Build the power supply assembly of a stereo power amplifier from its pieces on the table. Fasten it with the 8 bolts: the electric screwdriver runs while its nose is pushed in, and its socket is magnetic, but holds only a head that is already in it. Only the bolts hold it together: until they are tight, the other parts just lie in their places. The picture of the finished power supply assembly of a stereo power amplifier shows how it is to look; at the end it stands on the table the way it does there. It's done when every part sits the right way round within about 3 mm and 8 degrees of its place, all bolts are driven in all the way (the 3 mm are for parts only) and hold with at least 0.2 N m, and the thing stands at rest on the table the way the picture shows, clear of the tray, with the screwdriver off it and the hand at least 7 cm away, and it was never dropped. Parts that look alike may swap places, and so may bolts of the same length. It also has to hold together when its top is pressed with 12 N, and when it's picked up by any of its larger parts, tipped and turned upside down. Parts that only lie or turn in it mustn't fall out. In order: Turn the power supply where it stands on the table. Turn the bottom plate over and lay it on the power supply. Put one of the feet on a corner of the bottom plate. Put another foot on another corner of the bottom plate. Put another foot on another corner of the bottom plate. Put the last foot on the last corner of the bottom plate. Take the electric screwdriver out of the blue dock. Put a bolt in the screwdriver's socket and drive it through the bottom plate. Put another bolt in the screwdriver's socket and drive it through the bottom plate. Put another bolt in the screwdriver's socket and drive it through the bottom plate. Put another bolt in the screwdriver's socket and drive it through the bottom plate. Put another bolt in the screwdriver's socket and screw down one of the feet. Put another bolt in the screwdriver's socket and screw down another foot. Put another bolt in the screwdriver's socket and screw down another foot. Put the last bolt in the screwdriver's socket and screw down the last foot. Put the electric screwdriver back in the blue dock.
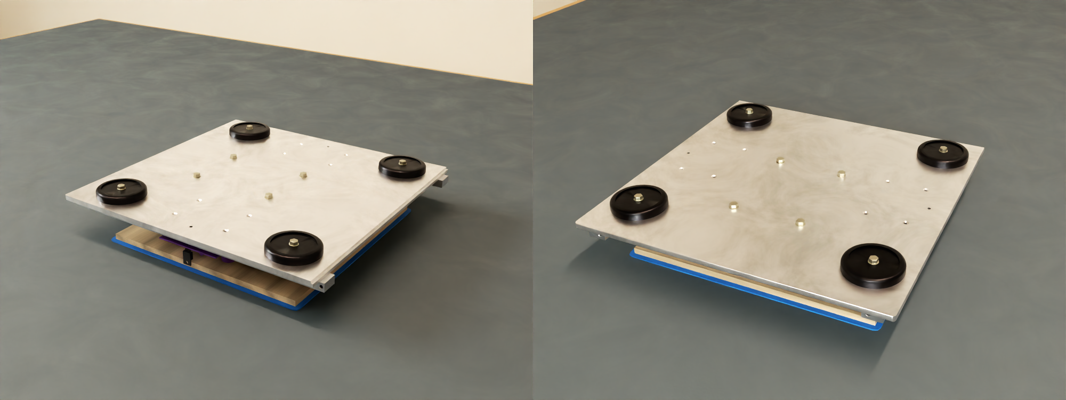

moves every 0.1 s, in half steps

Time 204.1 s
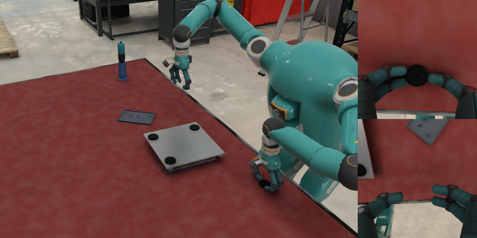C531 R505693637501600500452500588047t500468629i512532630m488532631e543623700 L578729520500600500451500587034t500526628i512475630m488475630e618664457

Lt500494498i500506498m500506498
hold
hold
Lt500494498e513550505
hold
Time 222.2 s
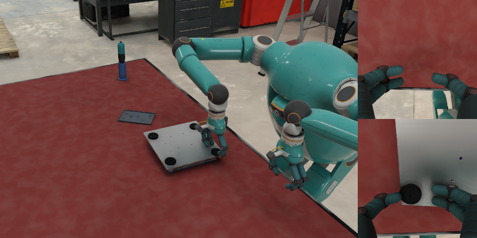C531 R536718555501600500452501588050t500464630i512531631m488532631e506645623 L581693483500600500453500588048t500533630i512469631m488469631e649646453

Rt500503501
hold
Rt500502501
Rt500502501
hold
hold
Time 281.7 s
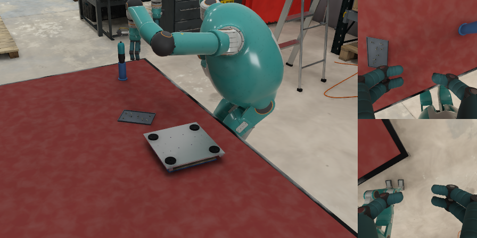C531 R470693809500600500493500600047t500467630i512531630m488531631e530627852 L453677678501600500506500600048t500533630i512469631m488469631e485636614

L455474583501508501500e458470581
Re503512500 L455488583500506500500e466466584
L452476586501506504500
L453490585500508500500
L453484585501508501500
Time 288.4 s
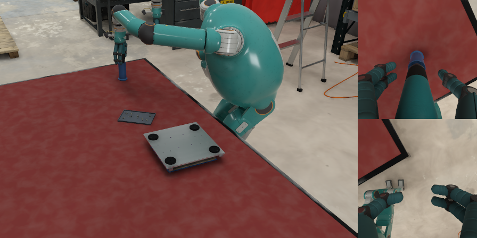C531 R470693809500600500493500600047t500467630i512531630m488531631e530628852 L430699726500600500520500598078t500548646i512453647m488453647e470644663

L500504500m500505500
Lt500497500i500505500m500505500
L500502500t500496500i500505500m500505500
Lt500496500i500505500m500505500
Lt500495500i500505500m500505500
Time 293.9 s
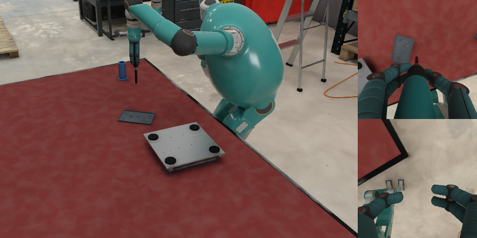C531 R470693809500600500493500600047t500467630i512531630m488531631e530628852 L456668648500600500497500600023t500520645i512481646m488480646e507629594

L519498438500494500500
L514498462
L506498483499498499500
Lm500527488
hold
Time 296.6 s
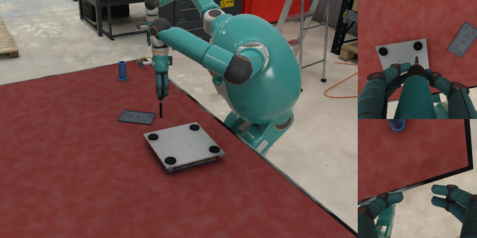C531 R468693745500600500476500597047t500467630i512531630m488531631e520628799 L487668573500600500476500597023t500520645i512481646m488480646e549629537

B495539520
B495539520
B495539520
B496539520
B496539520
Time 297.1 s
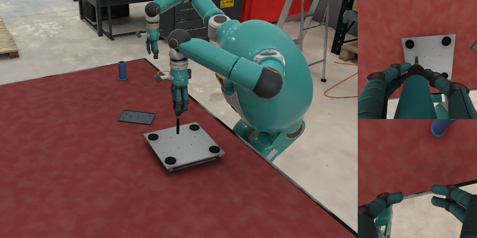C531 R470693719500600500470500595047t500467630i512531630m488531631e518628773 L501668549500600500469500595023t500520645i512481646m488480646e568629514

B495538520
B495537520
L501496501 B496536519
B496535518
B496534518
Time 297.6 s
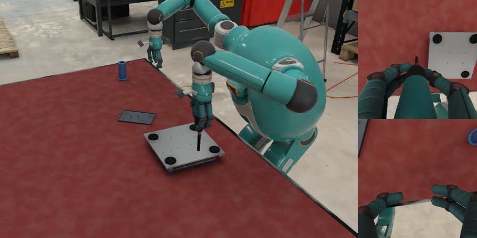C531 R475693689500600500462500592047t500467630i512531630m488531631e519628749 L520668521500600500462500592023t500520645i512481646m488480646e587629495

B496532517
B496531516
B497529515
B497527514
B497524513
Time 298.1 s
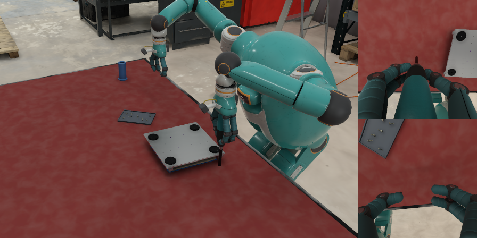C531 R481693666500600500456500590047t500467630i512531630m488531631e520628729 L536668502500600500456500590023t500520645i512481646m488480646e604629480

B498522511
B498520510
B498518509
B498515508
B499512507
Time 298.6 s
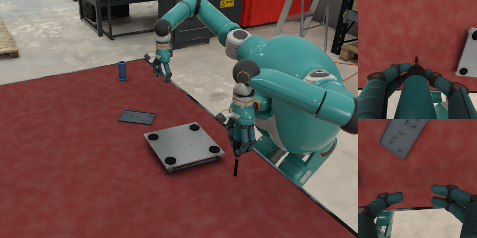C531 R485693652500600500453500588047t500467630i512531630m488531631e522628717 L546668490500600500453500588023t500520645i512481646m488480646e615629471

Lm500527487 B499509505
B499507503
B500504502
Lt500467483
hold
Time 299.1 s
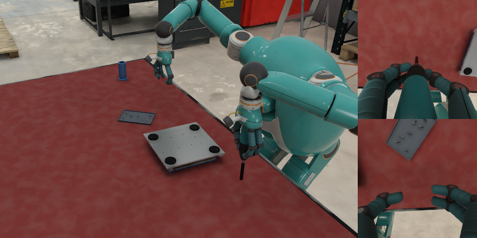C531 R486693648500600500452500588047t500467630i512531630m488531631e522628713 L550668487500600500452500588023t500520645i512481646m488480646e619629468

hold
hold
hold
hold
hold
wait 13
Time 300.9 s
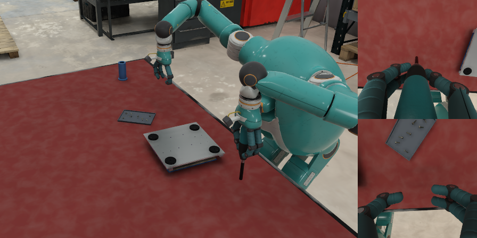C531 R486693648500600500452500588047t500467630i512531630m488531631e522628713 L549668487501600500452500588023t500520645i512481646m488480646e619629468

R499500499500498500500
R489502494500492500500
R476504486500482500500t500503500i500497500m500497500
R457508474500470500500i500497499m500497499
R443516465500462500500t500509498i500493498m500493498
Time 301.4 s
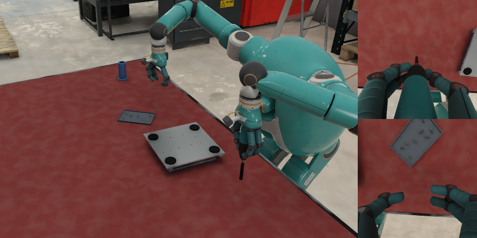C531 R479694644500600500437500578042t500470630i512529630m488529630e517629710 L549668487500600500452500588023t500520645i512481646m488480646e619629468

R433526461500456500500t500516493i500486495m500486495
R432532462500454500500t500516493i500486495m500486495 Li500525489
R439534464500456500500t500515493i500486495m500486495
R452532469499464501500t500508498i500491498m500491498
R465524478500474503500t500507499i500492499m500492499
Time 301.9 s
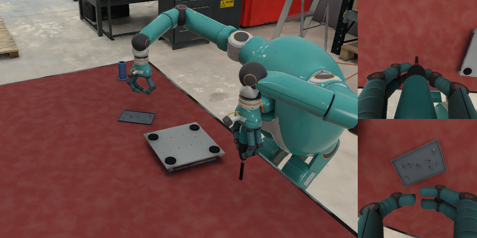C531 R463703635501600500413501549005t500489622i512511624m488512624e503634698 L549668487501600500452500588023t500520645i512481646m488480646e619629468

R481516488501486501500t500508499i500492499m500492499
R492506494500494500500t500509498i500491499m500491499
Rt500509498i500491499m500491499
R500500500499500501500t500492507i500506506m500506506
Rt500491507i500508506m500508506
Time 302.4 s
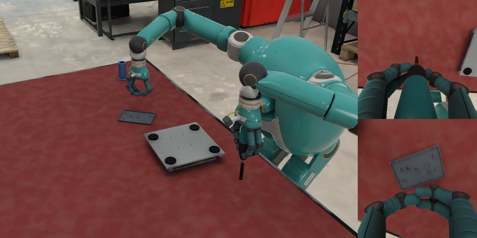C531 R461704633501600500410501544000t500494625i512506627m488506627e501636695 L549668487500600500452500588023t500520645i512481646m488480646e619629468

Rt500491506
hold
hold
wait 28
R499500501500502500500
R491502503501514499500
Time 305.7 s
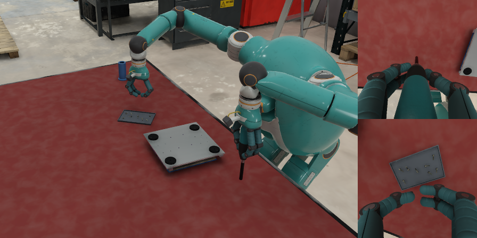C531 R461704633501600500411501545008t500487629i512512630m488512630e501636696 L549668487501600500452500588023t500520645i512481646m488480646e619629468

R483508505504530499500
R471520507504550499500e488502481
R461532509506568497500
R457546507509578497500
R460558507510576499500
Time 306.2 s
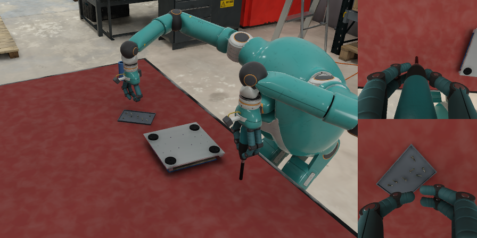C531 R452711635504600504445499583008t500487629i512512630m488512630e497639689 L549668487500600500452500588023t500520645i512481646m488480646e618630468

R469558507507560502500
R477548505504540502500
R489534502503520500500
R496518501
hold
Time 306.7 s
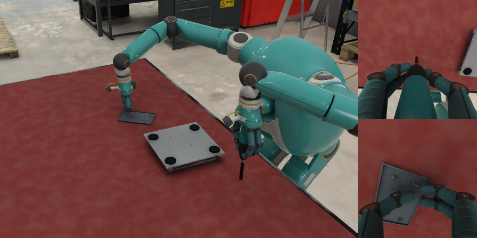C531 R447723636506600507475495597008t500487629i512512630m488512630e493644684 L549668487500600500452500588023t500520645i512481646m488480646e618630468

R500502500499500501500
hold
hold
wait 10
R500502500
R500512500
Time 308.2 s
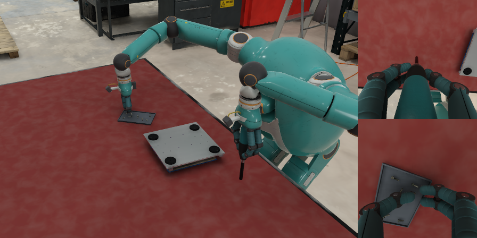C531 R447723636506600506475495597008t500487629i512512630m488512630e493644685 L549668487501600500452500588023t500520645i512481646m488480646e618630468

R501520501 Lt500468483
R501522501
R500518500
R500512500
R500508500
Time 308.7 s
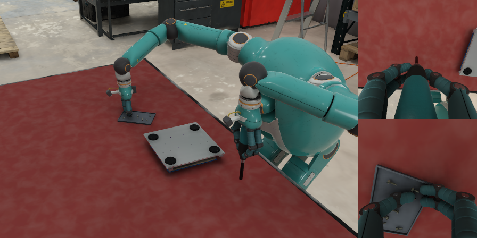C531 R447728636506600506475495597008t500487629i512512630m488512630e493646684 L549668487501600500452500588023t500520645i512481646m488480646e618630468

hold
R500504500t500506500i500496500m500497501
R500502500
Ri500495500m500497501
Rt500504500i500495500m500496501
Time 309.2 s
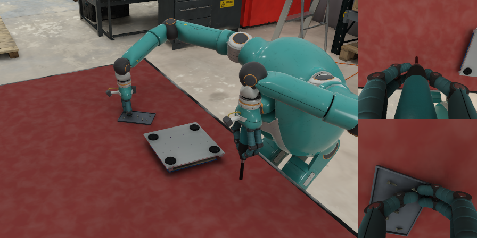C531 R447728636506600506475495597000t500493629i512508630m488509630e493646684 L549668487501600500452500588023t500520645i512481646m488480646e618630468

Ri500496500m500496501
Rm500496501
Rt500500499i500499500m500499500
Rt500503498i500497499m500498499e503528509
R501500501t500505497i500495498m500497498
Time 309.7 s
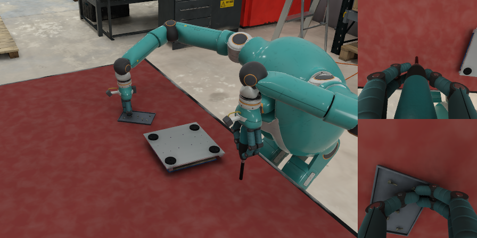C531 R447728636506600506475495597000t500494629i512505630m488505630e493648685 L549668487500600500452500588023t500520645i512481646m488480646e618630468

R500496503t500506496m500496497
R500490500t500503498i500498499m500499499
R500482500t500502499
R500482500t500503499i500498499
R500490500t500503498i500497499m500498499
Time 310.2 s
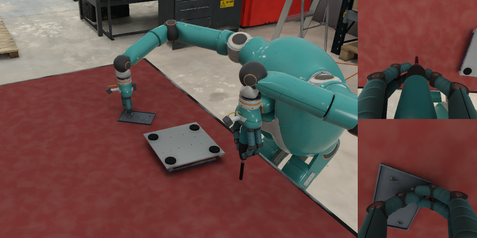C531 R447725636506600506475495597000t500495629i512504630m488505629e493648686 L549668487501600500452500588023t500520645i512481646m488480646e618630468

Rt500504498i500497498
Rt500504497i500496498m500497499
Rt500505497
hold
Rm500497498
hold
Ri500495497
Rt500506496
hold
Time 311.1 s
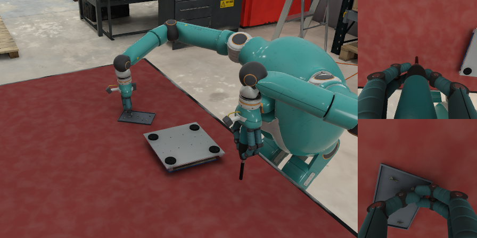C531 R447725636506600506475495597000t500496629i512504630m488504629e493648686 L549668487501600500452500588023t500520645i512481646m488480646e618630468

hold
Rt500505497
hold
hold
hold
hold
hold
hold
Lt500468484
hold
Lm500528487
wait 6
R504494496499500499500 L495494510500498500500
R510484493494498497500 L489490524500494500500
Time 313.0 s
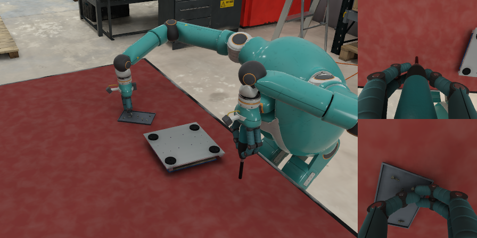C531 R448724636507600505475497597000t500496629i512504630m488504629e493648686 L549668489500600500451500587023t500520645i512481646m488480646e618629468

R523468481483492494500 L479484545500488500500
R537456466472486491500 L468478565500484500500
R548450455462484486500 L463476575500480500500e436482513
R554448447457482483500 L462476579500478500500
R559448443452480484500 L462478585500478500500
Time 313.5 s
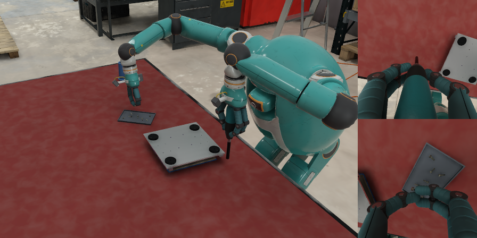C531 R460711624519595476463530588000t500496629i512504630m488504629e498643692 L540662508501600500436500577023t500520645i512481646m488480646e603626471

R563454441450480487500 L460480586500478500500
R563454441447480490500 L460476586501478501500e429474536
R563460441445480491500 L460478586501478501500e439458543
R566466439445482494500i500495498 L460480584500478500500
R567470437442484494500t500504497 L460480584500478500500e437468553
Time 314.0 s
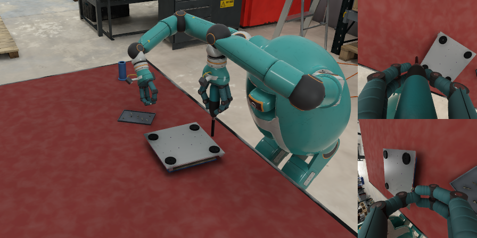C531 R476700608532574441454566559000t500496629i512504630m488504629e503642700 L530657529501600500423501563023t500520645i512481646m488480646e584619482

R566470436441486495500m500497499 L457482586500476503500
R567474434441488498500i500496498 L457486589500476503500
R567480434438490501500 L457490589500478500500
R566490433438494501500t500503498m500498499 L459492588500478500500
R566494436441496501500e495572494 L459494588501478501500e452480572
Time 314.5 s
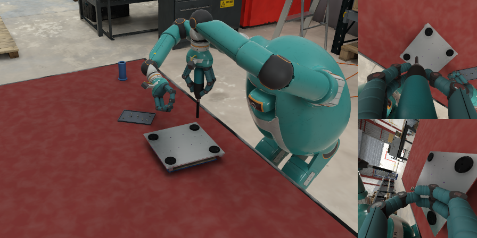C531 R496692587540527413450587504000t500496629i512504631m488504630e504651702 L517654556501600500410501543023t500520645i512481646m488480646e567613500

R567494437442498502500i500497498 L459494588501478501500
R553496451453500503500 L463496581501480501500
R535500467469502502500 L466500575500484503500
R519500482484502501500 L472504561499488501500
L477508549500494500500
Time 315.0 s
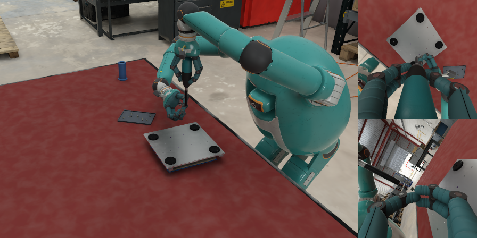C531 R507691577540500408449583478000t500496629i512504630m488504630e505671700 L508655576500600499404501528022t500520645i512481646m488480646e556610520

L483506532
L491504519
L497500508
L500500503
hold
L500498500
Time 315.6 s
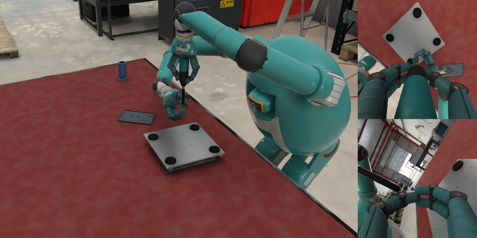C531 R506691577540500408449583478000t500496629i512504630m488504630e505671700 L506656580500600500404500528022t500520645i512481646m488480646e554611525

hold
hold
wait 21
L500498500500510500500
L501498499500526500500
L502498496500548500500
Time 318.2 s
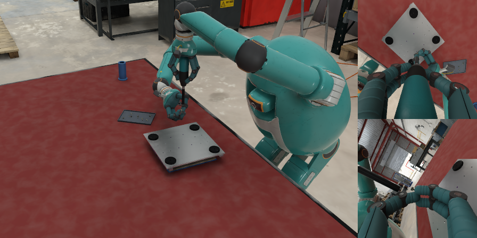C531 R506691577540500408449583478000t500496629i512504630m488504630e505671700 L506656580500600500409500542022t500520645i512481646m488480646e554612524

L503498494500568500500
L503498494500584500500
L503498494501592499500
L503496492501594499500
L503496494500594500500e502502493
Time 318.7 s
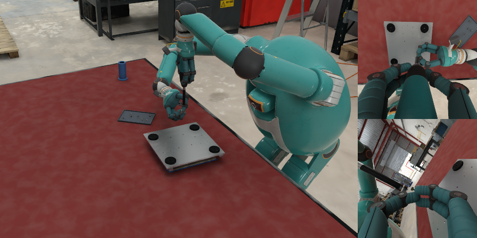C531 R506691577540500408449583478000t500496629i512504630m488504630e505671700 L507655578501600501469499595022t500520645i512481646m488480646e552616522

L503496494500590500500e509490495
L503498494500582500500
L502500496501560499500
L500496497500540500500
R500500500 L500498497500520500500
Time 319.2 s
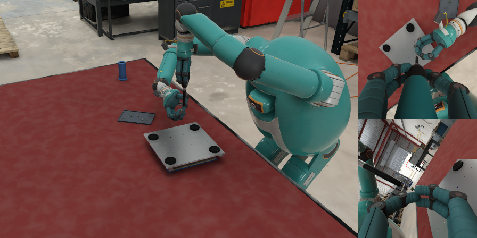C531 R506691577540500408449583478000t500496629i512504630m488504630e504671700 L507655577501600500525499597022t500520645i512481646m488480646e552616521

hold
hold
L500498500500500500500
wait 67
Lm500528486
hold
hold
hold
hold
hold
hold
hold
hold
hold
hold
hold
hold
hold
hold
Lm500527487
hold
hold
hold
hold
hold
hold
hold
hold
hold
hold
hold
hold
hold
hold
hold
hold
hold
hold
hold
hold
hold
hold
hold
hold
hold
hold
hold
hold
hold
hold
hold
hold
hold
hold
hold
hold
hold
hold
hold
hold
hold
hold
L496506501
L489516502
L487520504
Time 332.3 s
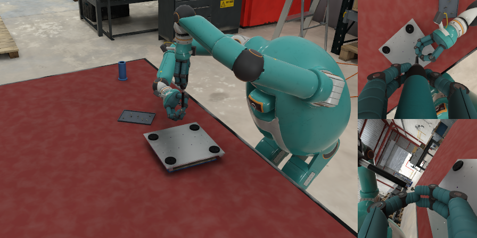C531 R506691577540500408449583478000t500496629i512504630m488504630e505671700 L505658577501600501528499596022t500520645i512481646m488481646e552617521

L491518503
L499510501
L501504501
L501500499501480501500
R500498500 L500500500500454500500
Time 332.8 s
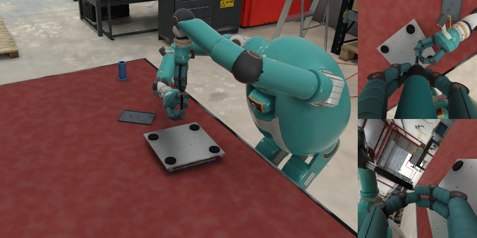C531 R506691577540500408449583478000t500496629i512504630m488504630e505671700 L505660577501600501517499599022t500520645i512481646m488481646e551619521

L500498500500426500500e507482502
L501498501500404500500
L501498499500394500500
L499500499499392499500
L499500499499390499500
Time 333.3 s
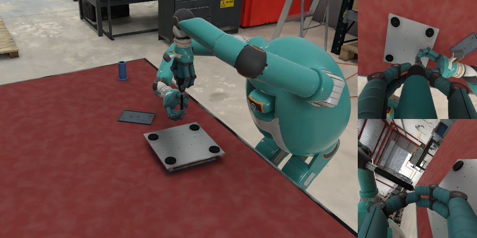C531 R506691577540500408449583478000t500496629i512504630m488504630e504671700 L505660577500600501431500572022t500520645i512481646m488481646e553614521

L501500499500390500500
L501500499500390500500e513474502
L500500500499390499500
L500498500499390499500
L501500499500390500500
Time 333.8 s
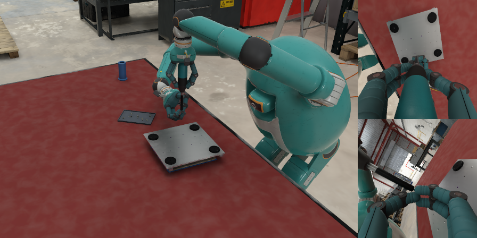C531 R506691577540500408449583478000t500496629i512504630m488504630e505671700 L504661577500600501401500486022t500520645i512481646m488481646e556608523

L501498499500394500500
L501498499500398500500
L501498499500412500500
L500500500500432500500e510480510
L500498500499458499500
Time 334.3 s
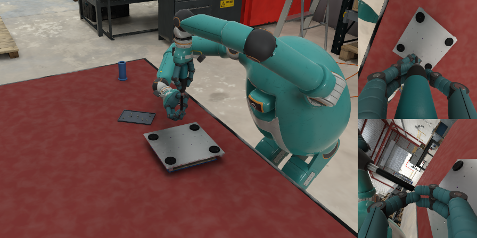C531 R506691577540500408449583478000t500496629i512504630m488504630e505671700 L505661577500600500450500414022t500520645i512481646m488481646e559603525

hold
L500496500500498500500
hold
L500496500
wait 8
L500496500
hold
hold
hold
hold
hold
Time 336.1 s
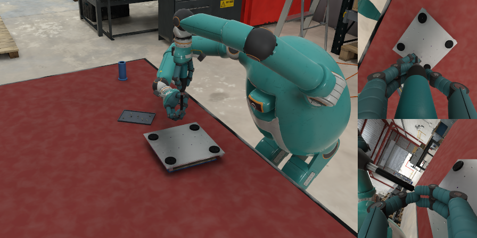C531 R506691577540500408449583478000t500496629i512504630m488504630e504671700 L505660577500600500452500412022t500520645i512481646m488481646e559602525

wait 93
R500502500
Rt500499499i500501499m500501500
Rt500494500i500506500m500506500
Rt500491500i500508500m500508500
Ri500508501m500507501
hold
